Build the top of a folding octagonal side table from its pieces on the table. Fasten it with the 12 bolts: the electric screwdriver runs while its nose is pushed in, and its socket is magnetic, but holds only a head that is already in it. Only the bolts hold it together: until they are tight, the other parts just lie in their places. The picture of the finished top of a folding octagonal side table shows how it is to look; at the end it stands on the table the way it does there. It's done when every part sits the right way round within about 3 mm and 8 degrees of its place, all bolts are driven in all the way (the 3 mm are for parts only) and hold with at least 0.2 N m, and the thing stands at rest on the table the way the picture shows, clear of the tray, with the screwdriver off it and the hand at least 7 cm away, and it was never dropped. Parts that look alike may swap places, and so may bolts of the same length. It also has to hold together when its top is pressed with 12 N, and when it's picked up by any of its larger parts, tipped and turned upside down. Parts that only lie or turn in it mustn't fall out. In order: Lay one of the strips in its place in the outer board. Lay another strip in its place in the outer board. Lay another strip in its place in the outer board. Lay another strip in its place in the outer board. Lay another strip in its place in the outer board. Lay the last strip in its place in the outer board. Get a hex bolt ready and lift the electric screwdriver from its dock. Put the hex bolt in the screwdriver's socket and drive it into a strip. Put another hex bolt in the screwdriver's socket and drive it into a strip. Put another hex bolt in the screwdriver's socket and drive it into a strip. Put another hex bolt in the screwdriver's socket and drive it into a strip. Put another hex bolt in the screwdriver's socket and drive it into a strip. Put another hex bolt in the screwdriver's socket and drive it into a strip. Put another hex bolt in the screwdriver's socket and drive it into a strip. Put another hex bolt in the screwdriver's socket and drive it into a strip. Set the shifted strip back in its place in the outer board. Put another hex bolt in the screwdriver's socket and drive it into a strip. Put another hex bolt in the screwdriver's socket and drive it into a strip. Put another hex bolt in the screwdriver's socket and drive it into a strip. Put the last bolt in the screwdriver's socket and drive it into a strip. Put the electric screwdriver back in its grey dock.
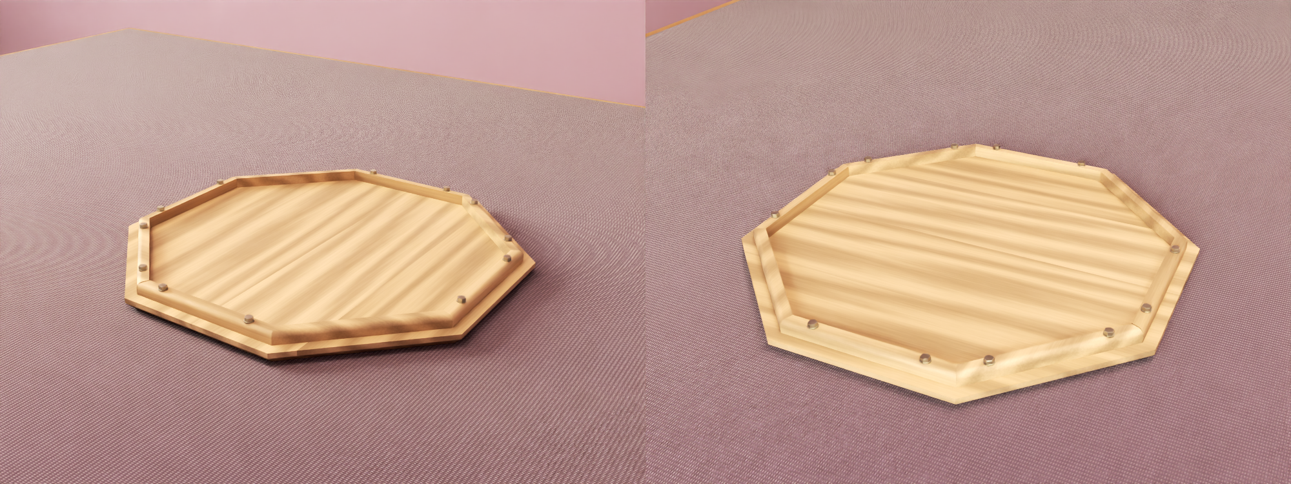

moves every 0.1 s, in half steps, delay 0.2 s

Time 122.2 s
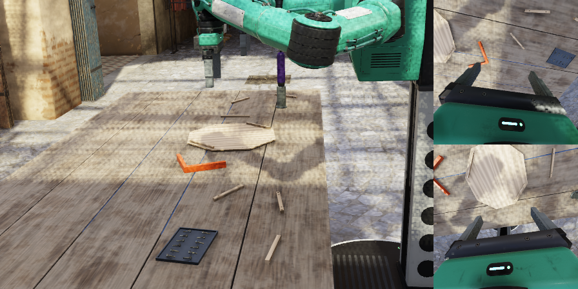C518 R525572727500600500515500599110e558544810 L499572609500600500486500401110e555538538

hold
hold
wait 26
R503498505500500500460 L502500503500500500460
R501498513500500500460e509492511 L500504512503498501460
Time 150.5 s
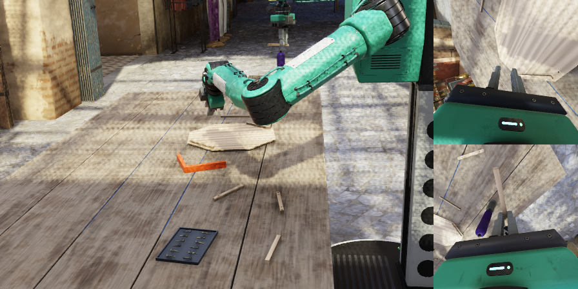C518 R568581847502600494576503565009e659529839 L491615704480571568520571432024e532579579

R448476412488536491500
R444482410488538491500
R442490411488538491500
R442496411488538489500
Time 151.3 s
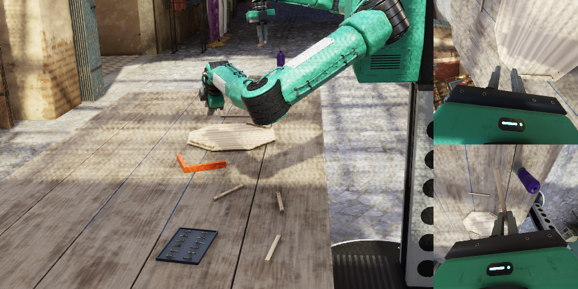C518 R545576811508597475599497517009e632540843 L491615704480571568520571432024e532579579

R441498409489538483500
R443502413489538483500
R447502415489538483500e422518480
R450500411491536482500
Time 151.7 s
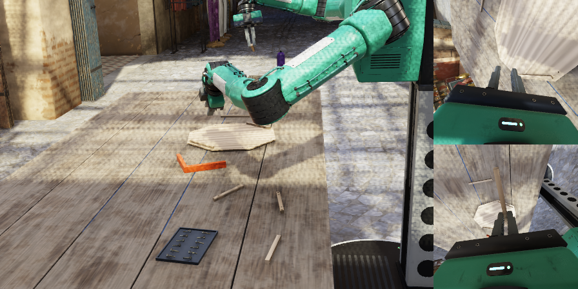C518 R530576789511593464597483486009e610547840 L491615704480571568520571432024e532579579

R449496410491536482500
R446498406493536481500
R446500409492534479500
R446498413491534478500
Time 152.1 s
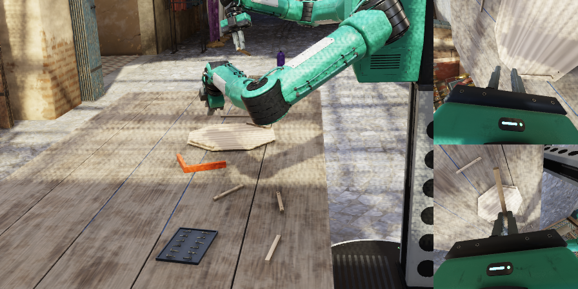C518 R519576770513588455586467462009e593551834 L491615704480571568520571432024e532579579

R447496415492534476500e428508460
R448498412493534478500
R448500412492532476500
R445502412492532476500
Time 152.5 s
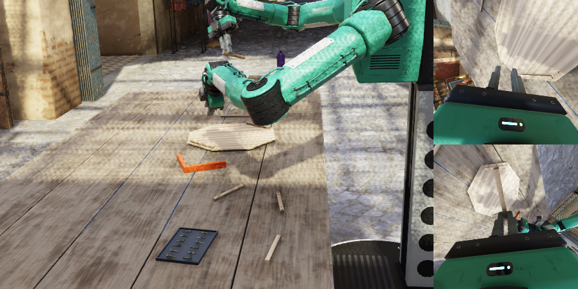C518 R508576754516583447570452446009e580553827 L491615704480571568520571432024e532579579

R446510413494530475500
R448522412494528475500
R451534417495526477500
R452544424495524477500
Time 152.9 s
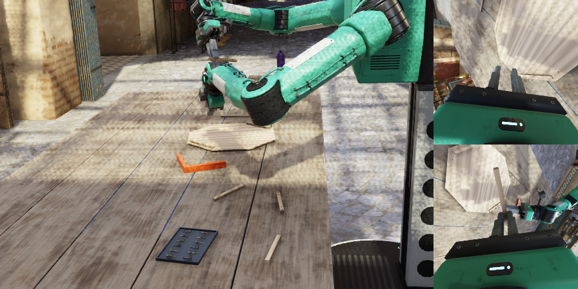C518 R496578735519577439546438436009e566555816 L491615704480571568520571432024e532579579

R456558433496520482500
R462574443497516488500
R473588456497510492500
R484596467
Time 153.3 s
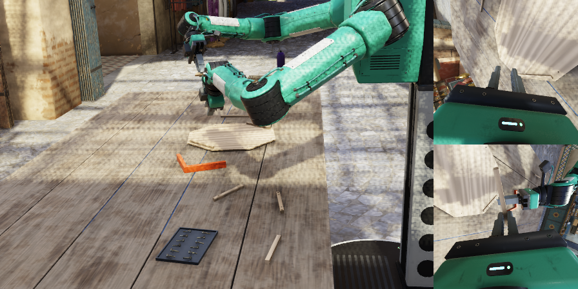C518 R486589719520572434524430432009e555560803 L491615704480571568520571432024e532579579

R494594471
R499586472
R502568473
R505550474
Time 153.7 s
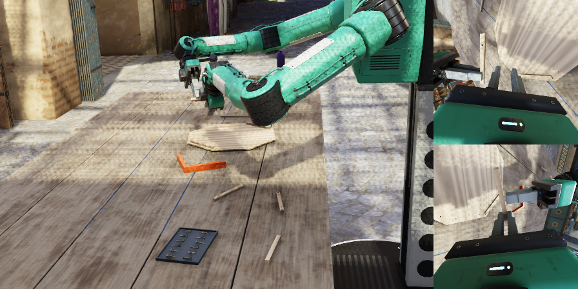C518 R482610711521571432520429432009e552569795 L491615704480571568520571432024e532579579

R507528477
R507512481
R506502487
hold
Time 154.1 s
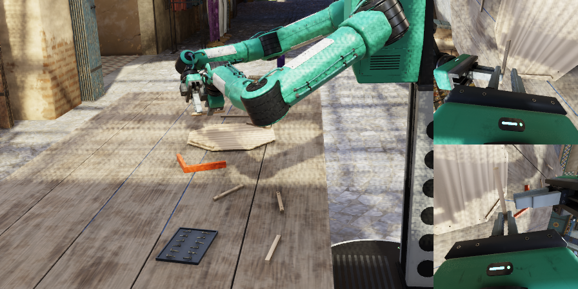C518 R482619706520571432520429432009e552575790 L491615704480571568520571432024e532579579

hold
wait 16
L504502502
L505504504498500501500
L504508507
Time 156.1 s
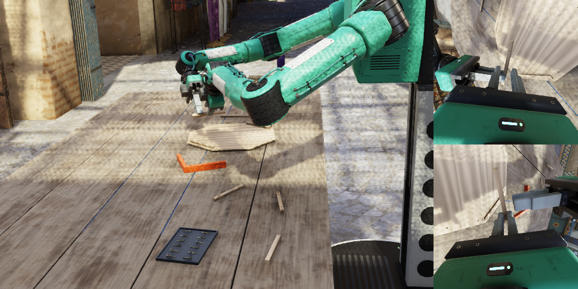C518 R483620705520571432520429432009e552575790 L491615704480571568520571432024e532579579

L501510509
L499512510
L499510510
L501508509
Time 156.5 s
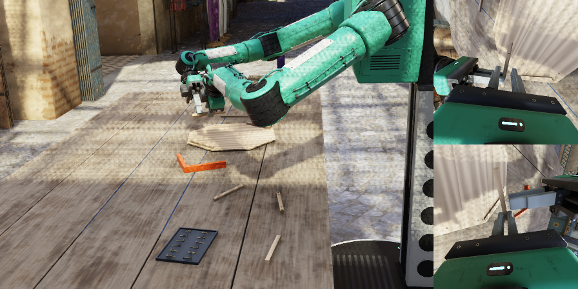C518 R483620705520571432520429432009e552575790 L491617705480571568520570432024e532580580

L501504506
L502502503
L501500502
L501500502
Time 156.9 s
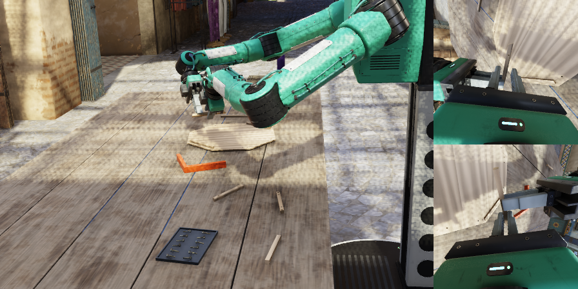C518 R483620705520571432520429432009e552575790 L490619707480571568520570432024e531581582

hold
hold
L502498499500498500476
hold
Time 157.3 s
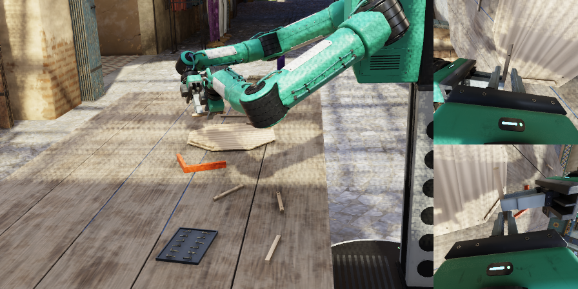C518 R483620705520571432520429432009e552575790 L490620708480571568520570432024e531582583

L503498501500500500500
hold
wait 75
R502498499500502500514
R502498499500502500513
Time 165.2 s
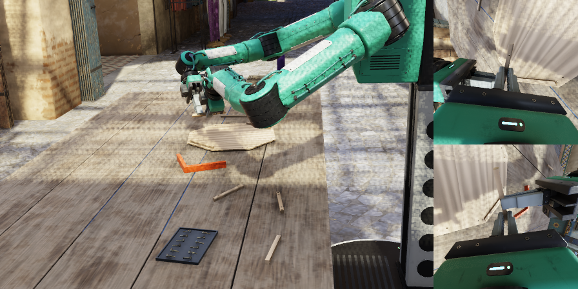C518 R483620705520571432520429432009e552575790 L490620708480571567520570432008e531582583

L502498499
R503498501
R501496502
R500490507
R498480515503500501500
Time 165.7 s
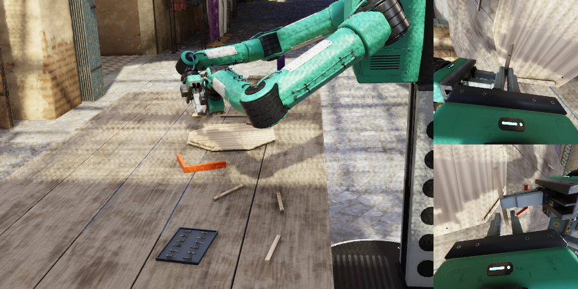C518 R483620705520571432520429432022e552575790 L490620708480571567520570432008e531582582

R495466526509502499505
R494452532521508499500 L503498498
R497444530537516498500 L507500493496502500500
R505440530549520500497 L512504485488504500500
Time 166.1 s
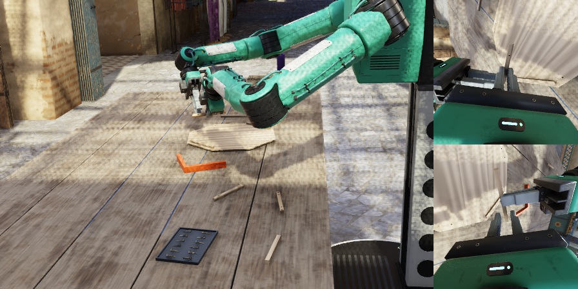C518 R482616708519573434519431430026e552572792 L490620708480571567520570432008e531582582

R516446542552524501500 L520508471478506499500
R524454558550524502500 L527516460468508498500
R535468575542520502500 L535524450458512498500
R540480588531514504500e532456551 L540530442450516496500e477460512
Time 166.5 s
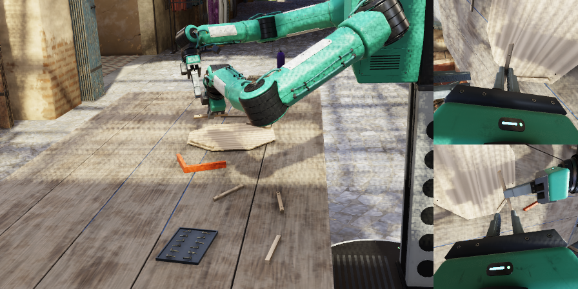C518 R482604715512590459507458410024e549557796 L493621704482577562519564426008e531579582

R543486596521510503500 L543534436446520493500
R542486594515508502500 L543536436447520491500
R540490595514508500500 L541536441451518490500
R540492595513506502500 L537536449459516490500
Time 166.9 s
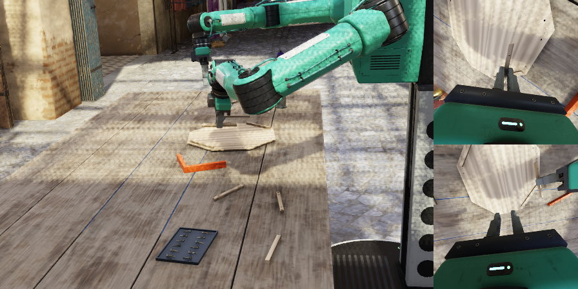C518 R491599736504598482496482402024e559546811 L502629690491595529509530405008e526571584

R542496594510504501500 L525534461470512493500
R545502595510504501500 L518532472478508495500
R542508594510506501500 L510524486
R541516592508506502500 L505514497e498500508
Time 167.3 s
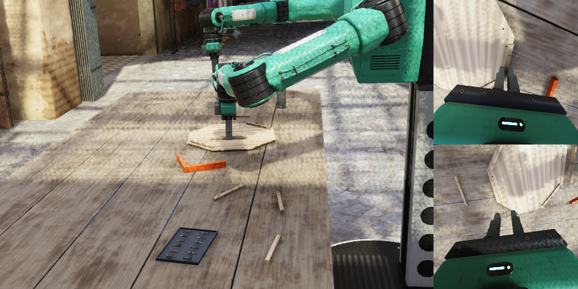C518 R499598755503599490492490401024e569544820 L507636681498600505500505400008e524570587

R539526589508504502500 L502506499500500500500
R537536583508504502500 L502500499
R533554576507504500500
R527570563506502501500
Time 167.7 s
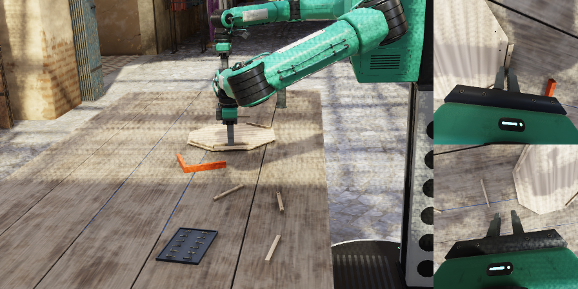C518 R508603778501600497488497401024e587544832 L509640680499600500499500400008e524570589

R519584542e521518508
R512592523
R507590512
R506580506
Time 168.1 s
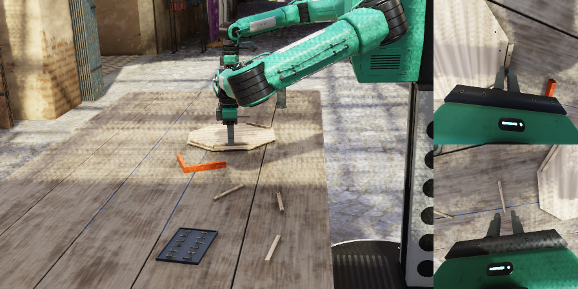C518 R513619790500600500486500401024e593549835 L509640680499600500499500400008e524570589

R507566500
R506550499
R503534498
R501520497
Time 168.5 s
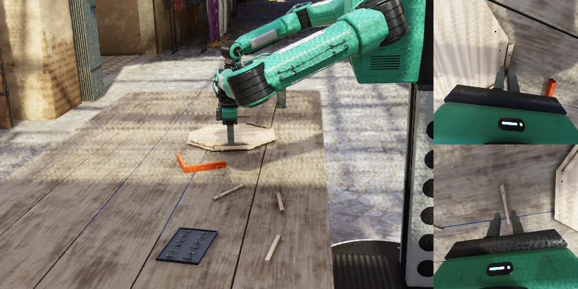C518 R514636791500600500486500401024e593554833 L509640680499600500499500400008e524570589

hold
hold
hold
hold
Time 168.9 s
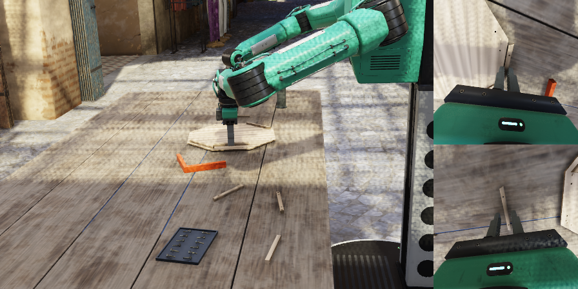C518 R514640791500600500486500401024e592556833 L509640680500600500499500400008e524570589

hold
hold
hold
R502498499
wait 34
R501502497 L502500503
R500508496 L502504511499500498500
R500514496 L501508513
R500514500 L501510516
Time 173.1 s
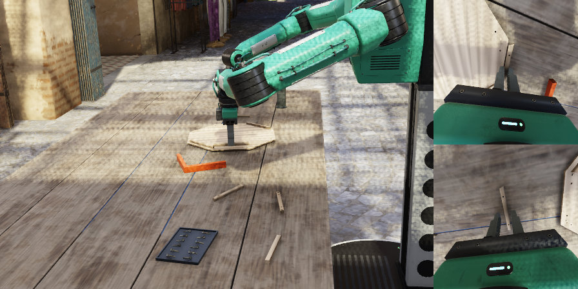C518 R514641791500600500486500401024e592556833 L509640680500600500499500400008e523570590

R502514499 L502510515
R502512499 L501506509
R502508499 L500504504
R500504500 L502504503
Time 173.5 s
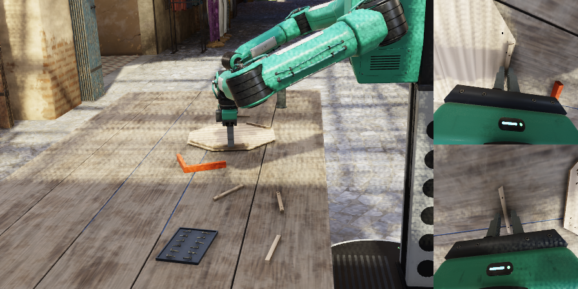C518 R514645791500600500486500401024e591558832 L509642684500600499499499400008e523572594

R502502499 L503504501
L502502499
R502498496 L502502499
L502504499
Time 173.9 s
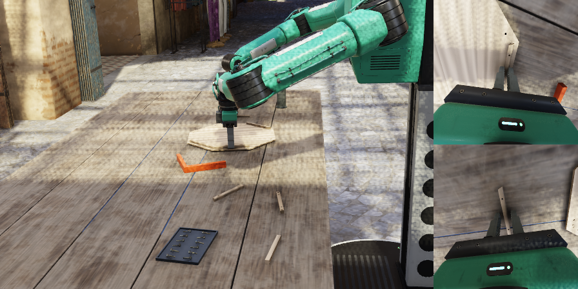C518 R514646791500600500486500401024e591558832 L509643685500600499499499400008e523573594

L502504499500500500500
R500498500500500500476 L502506499
hold
hold
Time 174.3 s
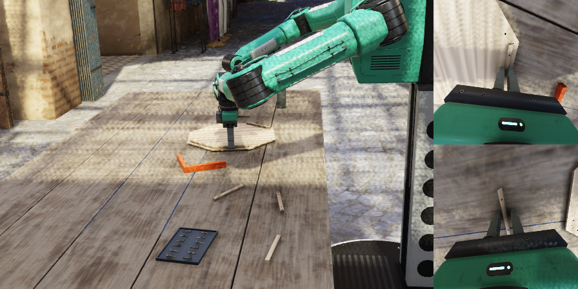C518 R514646791500600500486500401024e591558832 L509643685500600499499499400008e523573594

R501496497
hold
hold
hold
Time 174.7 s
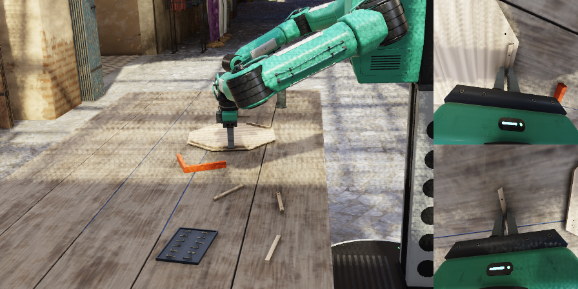C518 R514646791500600500486500401008e591558832 L509643685500600499499499400008e523573594

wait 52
L503506501500500500514
L503506501500500500510
L502504499
hold
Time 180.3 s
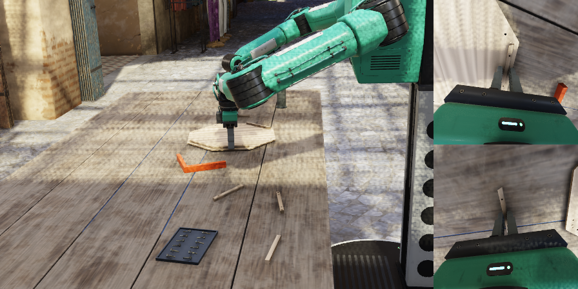C518 R514646791500600500486500401008e591558832 L509644685500600499499499400018e523573595

L502502499502500499507
R502490499 L502494499
R499480498500502500500 L501484497
R493466488500508500500 L504468483499494503500
